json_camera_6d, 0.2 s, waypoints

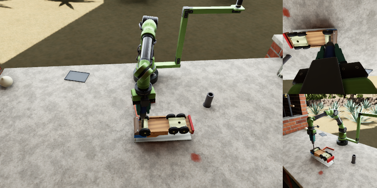R 7 74 911, 0 70 71, -98 13 -14, 33. Camera 1685, 1 -70 -71
{"arm": {"position": [0.007, 0.074, 0.911], "rotation": [0.189, 0.701, -0.688, -0.982, 0.132, -0.136], "gripper": 0.033}}

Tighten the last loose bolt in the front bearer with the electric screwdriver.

{"arm": {"position": [0.007, 0.072, 0.909], "rotation": [0.184, 0.701, -0.689, -0.983, 0.128, -0.133], "gripper": 0.023}}
